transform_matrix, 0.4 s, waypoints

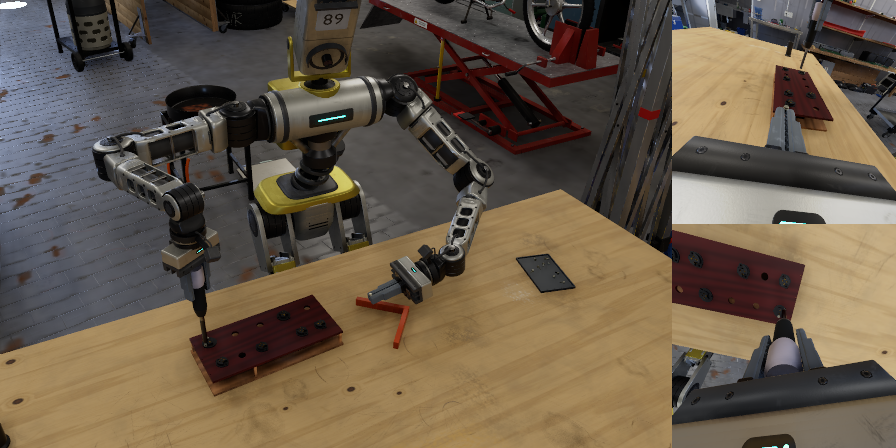R 385 -429 965, 0 1 -100, 50 -86 0, 34. L 452 -50 862, 0 -98 -19, -100 0 0, 2. Base. Camera 1428 -606 1794, -76 36 -55, 42 91 0
right matrix: 0.865 0.502 0.001 0.385 0.502 -0.865 0.006 -0.429 0.004 -0.004 -1.000 0.965; gripper: 0.034
left matrix: 0.001 -1.000 -0.003 0.452 -0.195 0.003 -0.981 -0.050 0.981 0.002 -0.195 0.862; gripper: 0.002
base: 0.000 0.000 0.000

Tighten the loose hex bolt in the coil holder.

right matrix: 0.865 0.502 0.001 0.384 0.502 -0.865 0.006 -0.430 0.004 -0.004 -1.000 0.958; gripper: 0.000
left matrix: 0.001 -1.000 -0.003 0.452 -0.195 0.003 -0.981 -0.049 0.981 0.002 -0.195 0.862; gripper: 0.000
